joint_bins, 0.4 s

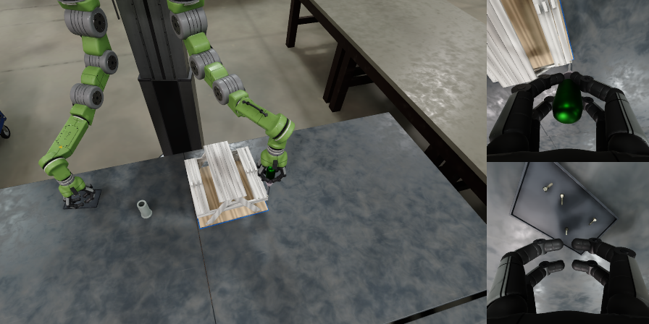R joints 14 4 52 24 157 91 8, 548 -295 797, 7 6 -100, -64 77 0, 10, tips 19 -13 130, 18 13 131, -18 13 131, -18 -13 131. L joints 34 37 35 32 52 -133 -75, 566 511 1013, 2 -5 -100, 0 100 -5, 7, tips 21 10 142, 18 -13 143, -18 -9 142, -18 13 143. Torso joints 789. Base. Camera 1208 404 1909, -62 1 -78, 0 100 0

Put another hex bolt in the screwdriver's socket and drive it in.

128 127 129 128 128 128 128 21 128 128 128 128 128 128 128 128 128 128 128 128 128 127 129 128 129 127 129 0 128 128 128 128 128 128 128 128 128 128 128 128 128 128 128 128
